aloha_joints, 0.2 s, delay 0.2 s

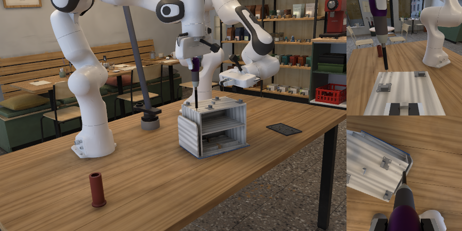R joints 38 -18 -4 130 -2 67 26, 447 -112 1144, 0 0 -100, 14 -99 0, 36. L joints 49 8 -36 136 82 91 36, 450 64 1039, -33 -93 -16, -94 34 0, 10. Camera 1325 -1063 1343, -70 65 -30, 69 72 -6
[0.849, 0.147, -0.630, 2.372, 1.429, 1.582, 0.633, 0.12, 0.657, -0.306, -0.078, 2.266, -0.032, 1.176, 0.452, 0.46]

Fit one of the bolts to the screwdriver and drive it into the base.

[0.849, 0.147, -0.630, 2.372, 1.428, 1.582, 0.633, 0.12, 0.657, -0.305, -0.079, 2.276, -0.029, 1.164, 0.450, 0.33]
